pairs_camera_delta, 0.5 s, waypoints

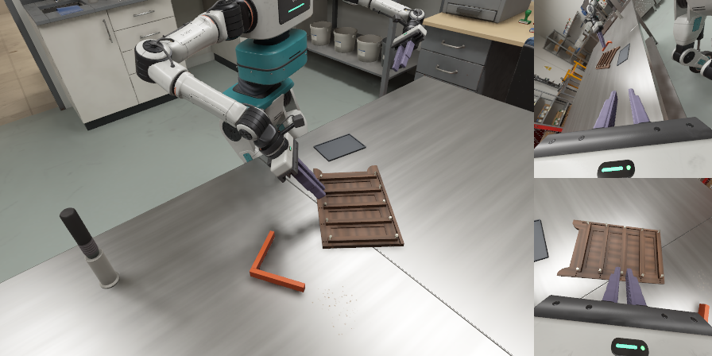R 138 33 927, 66 61 43, -8 63 -77, 14. L 516 -437 1368, -39 86 -34, -48 13 87, 27. Base. Camera 703, -8 -77 -64

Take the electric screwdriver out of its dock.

R: position x=-50 y=+9 z=-3 rotation rx=+0.3 ry=+3.5 rz=+3.1 | L: position x=-3 y=+26 z=-30 rotation rx=+0.2 ry=+3.5 rz=+3.0 | base forward=+0 left=+0 turn_left=-7.8
